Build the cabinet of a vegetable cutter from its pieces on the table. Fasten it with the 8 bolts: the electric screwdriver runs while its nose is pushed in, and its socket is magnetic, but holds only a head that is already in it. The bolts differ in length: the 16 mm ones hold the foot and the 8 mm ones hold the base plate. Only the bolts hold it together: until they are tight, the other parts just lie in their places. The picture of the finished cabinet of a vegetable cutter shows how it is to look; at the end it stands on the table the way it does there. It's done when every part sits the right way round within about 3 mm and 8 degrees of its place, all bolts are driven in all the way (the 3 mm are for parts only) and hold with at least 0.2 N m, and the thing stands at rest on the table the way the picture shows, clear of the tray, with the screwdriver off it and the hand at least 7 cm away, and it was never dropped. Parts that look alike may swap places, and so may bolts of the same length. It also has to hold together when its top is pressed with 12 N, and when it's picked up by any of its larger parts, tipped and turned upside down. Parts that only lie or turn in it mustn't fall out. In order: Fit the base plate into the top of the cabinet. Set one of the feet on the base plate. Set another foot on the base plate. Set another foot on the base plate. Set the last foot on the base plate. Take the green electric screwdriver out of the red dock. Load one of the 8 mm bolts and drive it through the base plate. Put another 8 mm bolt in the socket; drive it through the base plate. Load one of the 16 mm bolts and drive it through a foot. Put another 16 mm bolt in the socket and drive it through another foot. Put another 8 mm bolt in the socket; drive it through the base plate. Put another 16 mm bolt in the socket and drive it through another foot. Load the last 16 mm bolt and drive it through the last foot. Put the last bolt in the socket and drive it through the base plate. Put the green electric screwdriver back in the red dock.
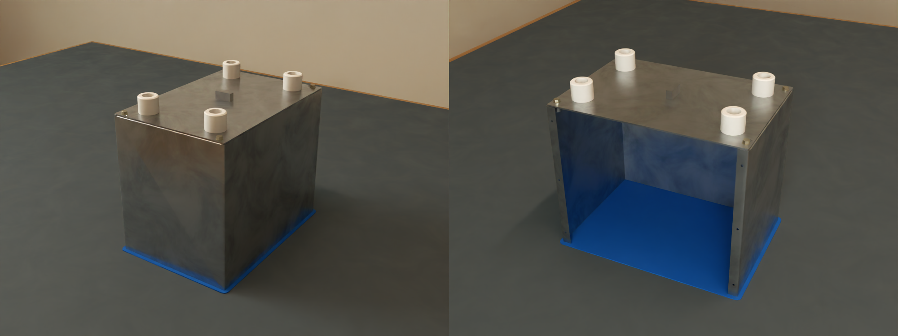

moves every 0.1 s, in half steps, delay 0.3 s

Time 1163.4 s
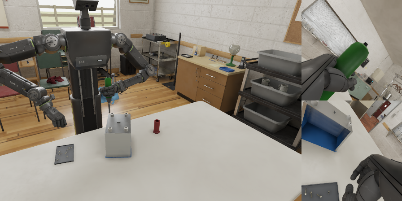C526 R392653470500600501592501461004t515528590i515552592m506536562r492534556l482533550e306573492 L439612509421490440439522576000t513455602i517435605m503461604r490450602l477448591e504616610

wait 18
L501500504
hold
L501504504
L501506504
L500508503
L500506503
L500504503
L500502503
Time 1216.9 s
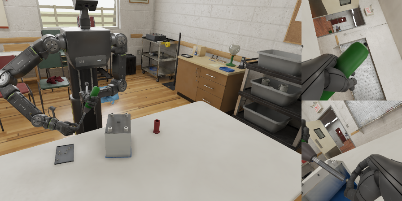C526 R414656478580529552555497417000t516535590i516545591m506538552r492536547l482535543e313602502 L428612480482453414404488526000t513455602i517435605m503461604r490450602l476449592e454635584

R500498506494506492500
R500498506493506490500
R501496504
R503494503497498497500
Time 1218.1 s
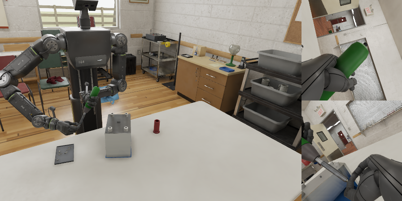C526 R415655479582526551555493417000t516535590i516545591m506538552r492536547l482535543e314604503 L428612480482453414404488526000t513455602i517435605m503461604r490450602l476449592e454635584

hold
hold
hold
hold
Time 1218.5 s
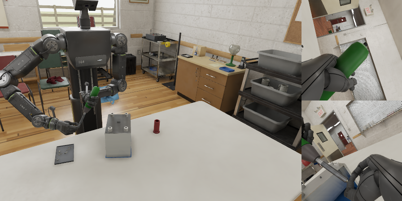C526 R415655479582526551555492417000t516535590i516545591m506538552r492536547l482535543e314604503 L428612480482453414404488526000t513455602i517435605m503461604r490450602l476449592e454635584

hold
L500498503501500501500
hold
hold
hold
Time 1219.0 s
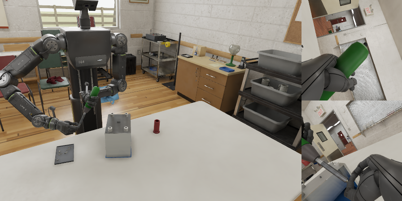C526 R415655479582526551555493417000t516535590i516545591m506538552r492536547l482535543e314604503 L428612480482453414404488526000t513455602i517435605m503461604r490450602l476449592e454635584

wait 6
R500500503
hold
R497502503
R497504503
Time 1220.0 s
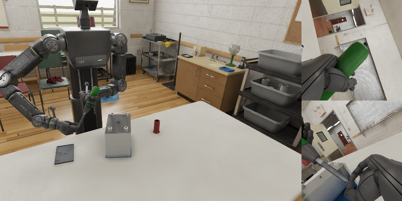C526 R415655479582526551555493417000t516535590i516545591m506538552r492536547l482535543e314604503 L428612480483453413404488526000t513455602i517435605m503461604r490450602l476449592e453635584

R497506503
hold
R499502501
hold
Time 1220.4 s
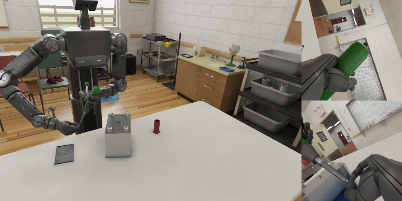C526 R415655479582526551555493417000t516535590i516545591m506538552r492536547l482535543e314604503 L428612480483453413404487526000t513455602i517435605m503461604r490450602l476449592e453635584

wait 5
Ll501502499
hold
hold
Ll501500500
hold
hold
hold
hold
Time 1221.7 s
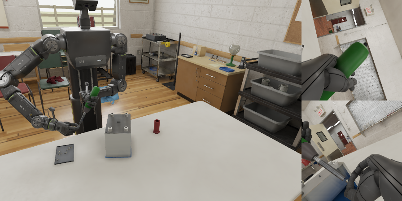C526 R414656478582526551555493417000t516535590i516545591m506538552r492536547l482535543e314604503 L428612480483453413404487526000t513455602i517435605m503461604r490450602l477449591e453635584

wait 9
Ll499500500
hold
hold
Ll501501500
hold
hold
R500498503501502499500
R500498503501504496500
R501498504503506491500
R500498506506510489500
R500498506507512487500
R500498506507512487500
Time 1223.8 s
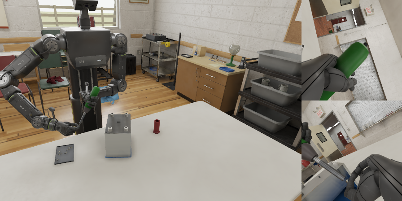C526 R414656478583525551554493416000t516535590i516545591m506538552r492536547l482535543e314604504 L428612480483453413404487526000t513455602i517435605m503461604r490450602l476449591e453635584

R501498504506506491500
R501496504504500496500
R503494503503494500500
R503492503504492501500
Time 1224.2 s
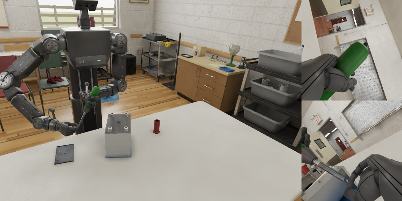C526 R414656479587517546548492413000t516535590i516545591m506538552r492536547l482535543e314607507 L428612481483453413404487526000t513455602i517435605m503461604r490450602l476449591e453635584

R503492503
R503494503500500500500
R501496504
hold
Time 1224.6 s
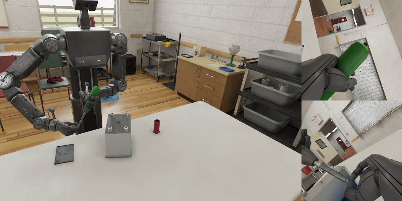C526 R415655479586516548550494413000t516535590i516545591m506538552r492536547l482535543e314607506 L428612480483453413404487526000t513455602i517435605m503461604r490450602l476449591e453635584

R500498503500500500500
R501498501
hold
hold
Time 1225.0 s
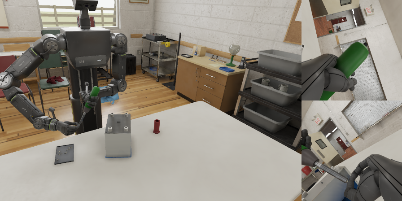C526 R415655479586516548550494414000t516535590i516545591m506538552r492536547l482535543e314607506 L428612481483453413404487526000t513455602i517435605m503461604r490450602l476449591e453635584

hold
hold
hold
hold
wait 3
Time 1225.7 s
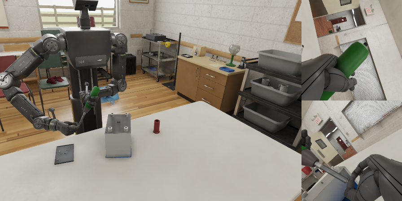C526 R415655479586516549550494414000t516535590i516545591m506538552r492536547l482535543e314607506 L428612480483453413404487526000t513455602i517435605m503461604r490450602l476449591e453635584

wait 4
Ll501501500
hold
R501496504
hold
R501496504
R501496504
R501496504
hold
hold
hold
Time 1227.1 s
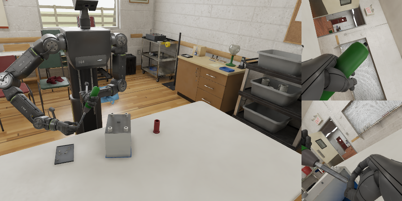C526 R415654479586516549550494414000t516535590i516545591m506538552r492536547l482535543e314607506 L428612480483453413404487526000t513455602i517435605m503461604r490450602l477449591e453635584

hold
Ri500496497
hold
hold
hold
Rt501504497
hold
hold
Ri501496498
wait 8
Ll500501500
hold
hold
hold
hold
hold
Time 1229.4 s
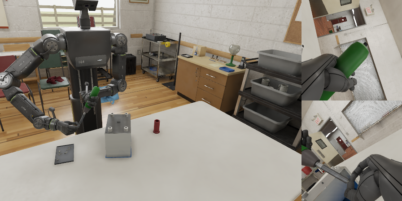C526 R415654479586516549550494414000t515535590i516545591m506538552r492536547l482535543e314607506 L428612480483453413404487526000t513455602i517435605m503461604r490450602l476449591e453635584

hold
hold
hold
hold
hold
hold
Rt502505497
hold
Ll501501500
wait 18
Rt501503498i500497498
Rt500501500i500499500
Rt500499500i500501500
Rt500498500i500502500
Rt500497500i500503500
Rt501497500i500503500
Rt501496500i500503500
Rt500496500i500503500m500499504r500500503l500499503
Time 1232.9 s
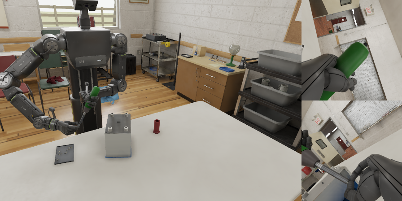C526 R415654479586516549550494414000t515534590i516546591m506538552r492536547l482535543e314607506 L428612480483453413404487526000t513455602i517435605m503461604r490450602l476449591e453635584

Rm500498506r500499503
Ri499501501m500499507r500498506l500498505
Ri499501501m500500505
Rm499500504r500500503l500500502
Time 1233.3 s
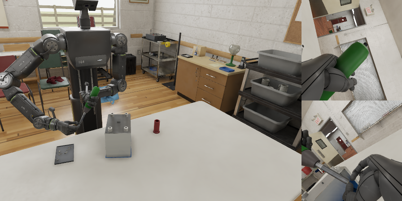C526 R415654479586516549550494414002t516529590i516550591m506537554r492536548l482534544e314607506 L428612480483453413404487526000t513455602i517435605m503461604r490450602l476449591e453635584

Rt499500500r500500502l500500501
R499500501r500500502l501500501
R494500500l501499502
R486504494l500500501 L501496504
R477506492497498503500r500500501l500500501 L503492506
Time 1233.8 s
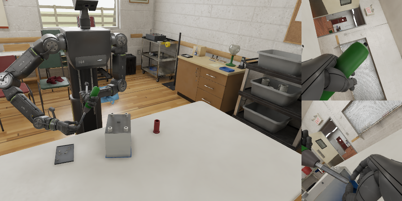C526 R415654479586516549550494414003t515528590i515551592m505536561r492534553l482533548e314607506 L428612480483453413404487526000t513455602i517435605m503461604r490450602l476449591e453635584

R469508486496498507500 L507484507
R465510485490496513500 L513474510501502499500
R465514485485494521500 L526462508503504494500
R466518489478492528500 L542454505506508489500
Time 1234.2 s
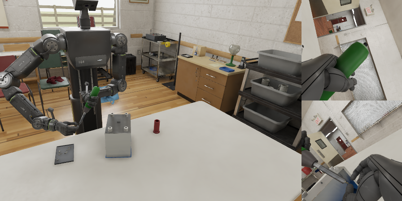C526 R414655478586516549550494414003t514528590i515552592m505536562r492534555l482533550e314606506 L428612481483453413404487526000t513455602i517435605m503461604r490450602l476449591e453635584

R470524493475490534500 L568452494507512482500
R470530496472490537500 L588458482510518473500
R472538497471490538500 L609466466511520469500e617480498
R472544500471490538500 L620476455512522467500
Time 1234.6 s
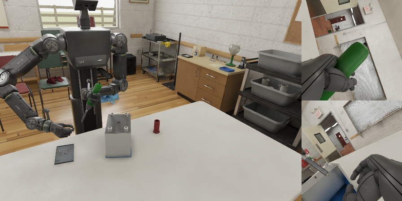C526 R407658475582528550553493416003t514528590i515552592m505536562r492534556l482533550e312601503 L432607481480455413405489528000t513455602i517435605m503461604r490450602l476449591e456636586

R472550503471490538500 L630486448514522469500
R472556506471488538500 L632496442514522469500
R473558507471488538500 L628506444514522469500
R475558509471488538500 L617516447514522469500e599442479
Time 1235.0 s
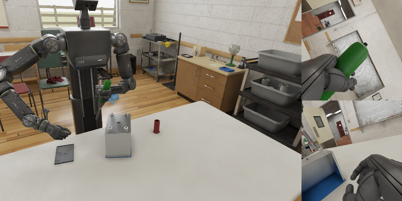C526 R403663474573549548559492420003t514528590i515552592m505536562r492534556l482533550e310596501 L444602477466463413407500536000t513455602i517435605m503461604r490450602l476449591e473633587

R477556509471490538500 L593530457512520470500
R479556510471490538500 L569540470511516474500
R482554510471490538500 L541546484510510482500
R487550510471490538500 L520542494508506489500
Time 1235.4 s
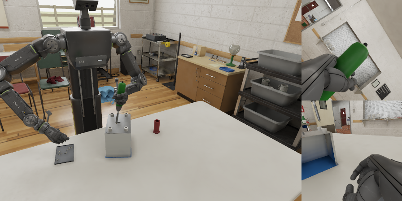C526 R397675475554573541566493426003t514528590i515552592m505536562r492534556l482533550e310595499 L466603467448478418415515550000t513455602i517435605m503461604r490450602l476449591e492625584

R493546510472490537500 L507530501
R496542510475490534500 L504516501
R496534507479492527500
R497526506485494519500
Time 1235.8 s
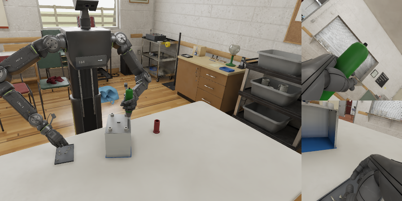C526 R394684475537587532571495430003t514528590i515552592m505536562r492534556l482533550e312595496 L474609463440488421421522557000t513455602i517435605m503461604r490450602l476449591e497621582

R497516503492496511500
R499510504
hold
hold
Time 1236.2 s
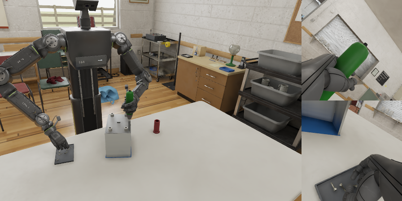C526 R392691476519596521575499434003t514528590i515552592m505536562r492534556l482533550e316595492 L475612462439490421421522558000t513455602i517435605m503461604r490450602l476449591e498621582

L500498503500500497500
hold
hold
hold
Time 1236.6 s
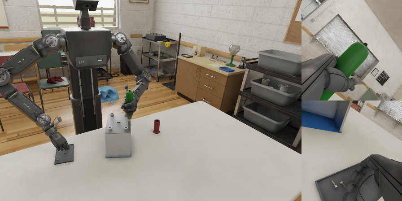C526 R392693476516597519576500435003t514528590i515552592m505536562r492534556l482533550e317596492 L475612462439490421421522558000t513455602i517435605m503461604r490450602l476449591e498621582

hold
hold
hold
hold
hold
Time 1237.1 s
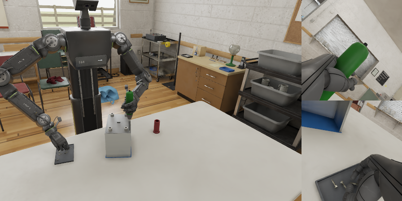C526 R392693476516597519576501435003t514528590i515552592m505536562r492534556l482533550e317596491 L475612462439490421422522558000t513455602i517435605m503461604r490450602l476449591e498620582

hold
hold
hold
hold
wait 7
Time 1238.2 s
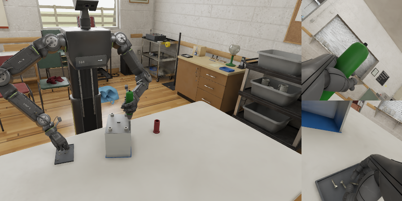C526 R392693476516597519576501435003t514528590i515552592m505536562r492534556l482533550e317596492 L475612462439490421422522558000t513455602i517435605m503461604r490450602l476449591e498620582

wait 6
L499498501
hold
L497500500
hold
L499502501
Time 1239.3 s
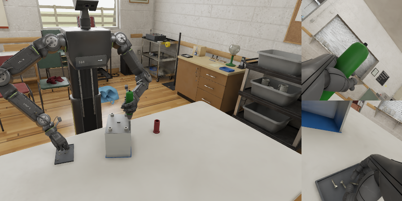C526 R392693476516597519576501435003t514528590i515552592m505536562r492534556l482533550e317596492 L475612462439490421422522558000t513455602i517435605m503461604r490450602l476449591e498621582

L500504503
hold
L501504504
hold
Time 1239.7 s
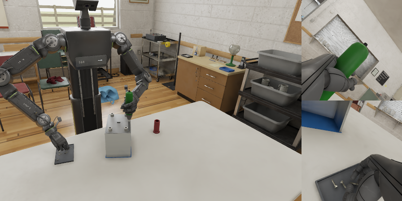C526 R392693476516597519576501435003t514528590i515552592m505536562r492534556l482533550e317596492 L475613462439490421422522558000t513455602i517435605m503461604r490450602l476449591e498621582

L500502503
hold
hold
hold
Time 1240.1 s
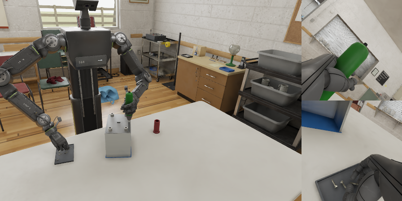C526 R392693476516597519576501435003t514528590i515552592m505536562r492534556l482533550e317596492 L475614462439490421422522558000t513455602i517435605m503461604r490450602l476449591e498620582

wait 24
L501500504
L500504503
L500506503
L500508503
L500510503
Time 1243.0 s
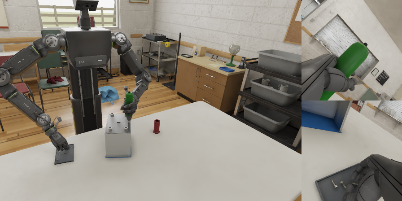C526 R392693476516597519576501435003t514528590i515552592m505536562r492534556l482533550e317596492 L475614462439490421422522558000t513455602i517435605m503461604r490450602l476449591e498621582

hold
L501508501
L501506501
L501506501m502512494
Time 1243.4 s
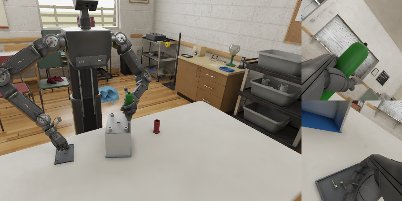C526 R392693476516597519576500435003t514528590i515552592m505536562r492534556l482533550e317596492 L475615462439490421422523558000t513455602i517435605m503461604r490450602l476449591e498620581

hold
R501498501 L501506504
Lm502513493
hold
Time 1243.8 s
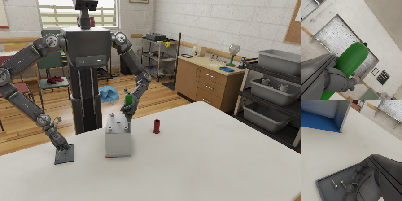C526 R392693476516597519576500435003t514528590i515552592m505536562r492534556l482533550e317596491 L474616462439491421422523558000t514455602i517435605m503461604r490450602l477449591e498620581

hold
hold
Lm502512494
hold
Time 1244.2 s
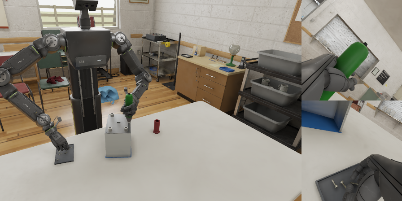C526 R392693476516597519576500435003t514528590i515552592m505536562r492534556l482533550e317596491 L474616462439491421422523558000t513455602i517435605m503461604r490450602l477449591e498620581

hold
L503504503m502513493
hold
hold
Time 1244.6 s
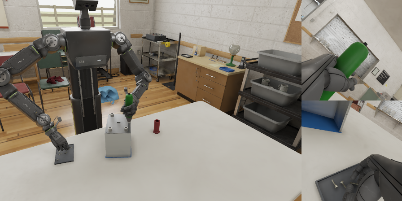C526 R392693476516597519576500435003t514528590i515552592m505536562r492534556l482533550e317596491 L475616462439491421422523558000t514455602i517435605m503461605r490450602l477449591e498620581

L500504503
hold
L500506503
hold
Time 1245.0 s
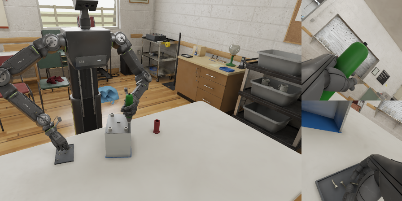C526 R392693476516597519576500435003t514528590i515552592m505536562r492534556l482533550e317596491 L475616462439491421422523558000t514455602i517435605m503461604r490450602l477449591e498620581

hold
hold
hold
hold
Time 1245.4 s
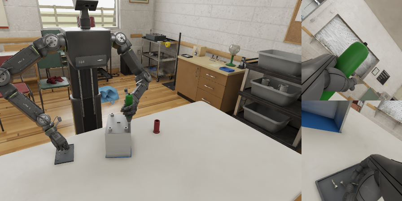C526 R392693476516597519576500435003t514528590i515552592m505536562r492534556l482533550e317596491 L475617462439491421422523558000t514455602i517435605m503461604r490450602l477449591e498620581

hold
hold
hold
hold
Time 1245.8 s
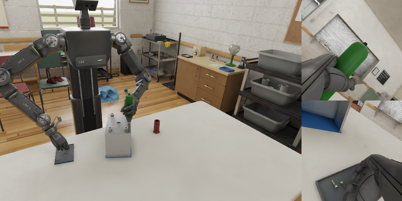C526 R392693476516597519576500435003t514528590i515552592m505536562r492534556l482533550e317596491 L475617462439491421422523558000t514455602i517435605m503461604r490450602l477449591e498620581

hold
hold
hold
hold
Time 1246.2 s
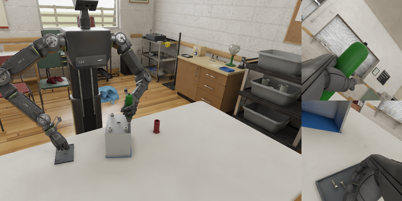C526 R392693476516597519576500435003t514528590i515552592m505536562r492534556l482533550e317596491 L475617462439491421422523558000t514455602i517435605m503461604r490450602l477449591e498620581

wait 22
Lt499474485
hold
hold
Lm501512494
hold
hold
hold
hold
hold
hold
hold
hold
hold
